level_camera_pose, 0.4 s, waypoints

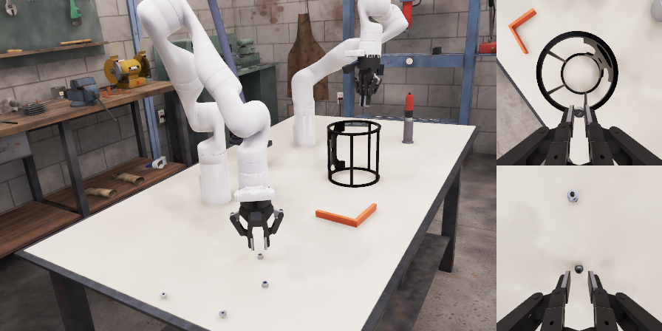R -17 534 936, 0 100 0, -100 0 1, 26. L 378 315 1462, -12 98 -14, -37 9 93, 15. Camera 588, -3 34 94, 100 8 0
R496633484500600500400500501026 L595579615488598486463509593015

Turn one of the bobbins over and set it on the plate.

L599587619499600501479499598008
